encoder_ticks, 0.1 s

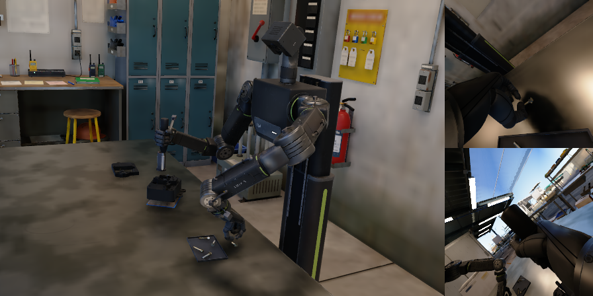R joints 9 23 0 104 112 -60 14, 474 -122 263, -25 97 6, 95 24 18, 0, tips 31 54 86, 16 29 61, 5 27 61, -7 24 59, -18 23 58. L joints 84 47 -123 86 116 -78 -137, 394 282 17, 1 3 -100, 97 23 2, 1, tips 15 -29 91, 15 -49 92, 5 -36 62, -9 -34 55, -18 -33 50. Torso joints 713. Base. Camera 1020 1390 699, -43 -86 -28, -90 43 6
2155,2310,2045,3230,3325,1361,2208,0,31,54,86,16,29,61,5,27,61,-7,24,59,-18,23,58,3005,2580,647,3030,3370,1161,486,1,15,-29,91,15,-49,92,5,-36,62,-9,-34,55,-18,-33,50,713,0,0,2048

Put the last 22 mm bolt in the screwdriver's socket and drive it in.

2155,2313,2044,3234,3322,1363,2213,0,28,63,80,18,38,42,4,38,46,-8,36,43,-19,35,38,3004,2570,641,3019,3374,1148,432,1,14,-30,91,15,-49,92,5,-36,62,-9,-34,55,-18,-33,50,712,0,0,2048
